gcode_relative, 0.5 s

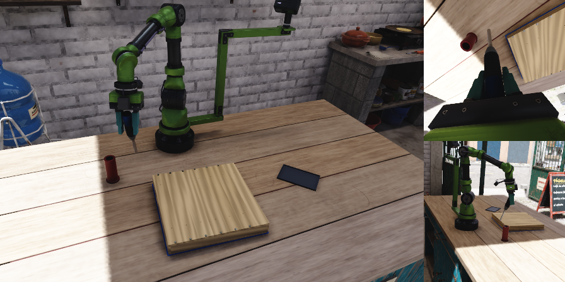R 225 -218 236, 19 -8 -98, 39 92 0, 36. Camera 1088 -319 751, -76 35 -55, 39 92 5

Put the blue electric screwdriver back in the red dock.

G91 G1 X-25.4 Y-40.3 Z12.3 A-6.5 B-3.1 C-31.3 S0.0
